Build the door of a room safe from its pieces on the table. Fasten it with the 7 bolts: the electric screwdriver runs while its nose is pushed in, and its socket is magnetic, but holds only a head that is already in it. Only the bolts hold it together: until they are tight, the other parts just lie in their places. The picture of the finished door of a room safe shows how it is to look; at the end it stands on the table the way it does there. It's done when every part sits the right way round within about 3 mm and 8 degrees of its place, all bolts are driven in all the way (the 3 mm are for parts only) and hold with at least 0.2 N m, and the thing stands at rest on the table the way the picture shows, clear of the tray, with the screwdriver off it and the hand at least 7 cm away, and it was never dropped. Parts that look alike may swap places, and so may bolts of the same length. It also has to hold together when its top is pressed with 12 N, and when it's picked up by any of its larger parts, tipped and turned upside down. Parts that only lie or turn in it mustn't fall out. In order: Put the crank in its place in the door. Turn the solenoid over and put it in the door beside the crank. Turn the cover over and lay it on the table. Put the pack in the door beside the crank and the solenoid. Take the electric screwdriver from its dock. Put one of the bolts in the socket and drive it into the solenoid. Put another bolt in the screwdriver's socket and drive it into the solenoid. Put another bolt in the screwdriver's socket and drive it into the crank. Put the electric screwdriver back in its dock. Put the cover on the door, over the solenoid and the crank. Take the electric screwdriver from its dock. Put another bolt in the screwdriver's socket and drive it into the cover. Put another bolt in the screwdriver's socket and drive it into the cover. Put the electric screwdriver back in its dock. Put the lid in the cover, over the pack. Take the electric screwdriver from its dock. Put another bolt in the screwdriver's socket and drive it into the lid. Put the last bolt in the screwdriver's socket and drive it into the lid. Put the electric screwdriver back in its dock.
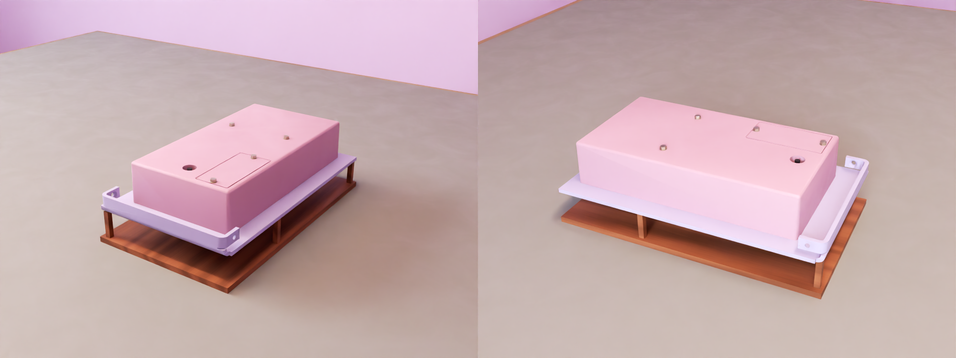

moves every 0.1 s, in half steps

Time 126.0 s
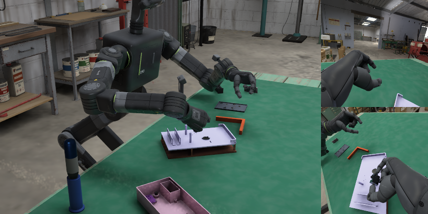C521 R530639584484560578597525501023t516521606i517573607m506544564r490542558l479541552e441612573 L585627619494553416419547536020t515477625i515429625m507457574r490460566l479461559e565650738

R584486522543548533500 L500500500
R586486523544544535500
R586486529543542536500e554506504
R588488534546540536500
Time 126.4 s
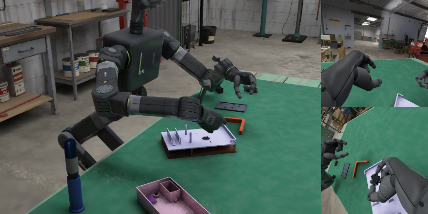C521 R548635589498532595586549485023t516521606i517573607m506544564r490542558l479541552e452615574 L585627619494553416419547536020t515477625i515429625m507457574r490460566l479461559e564650738

R588490537547540538500
R594496540550538538500
R597498540547534538500
R597500546546530536500e569508517
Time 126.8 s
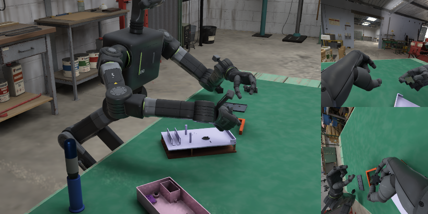C521 R567634595518502598566574487023t516521606i517573607m506544564r490542558l479541552e463617576 L585627619494553416419547536020t515477625i515429625m507457574r490460566l479461559e564650738

R588500549540526533500
R571504545533520526500
R554506542524516519500
R539504540514510512500
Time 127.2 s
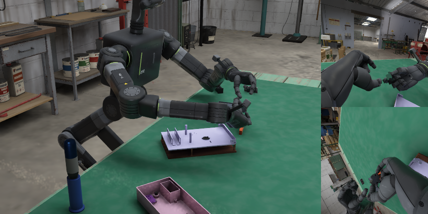C521 R582635604531485594551586497023t516521606i517573607m506544564r490542558l478541552e474619580 L585627619494553416419547536020t515477625i515429625m507457574r490460566l479461559e565650738

R525498537506504506500
R515496536
R509494527
hold
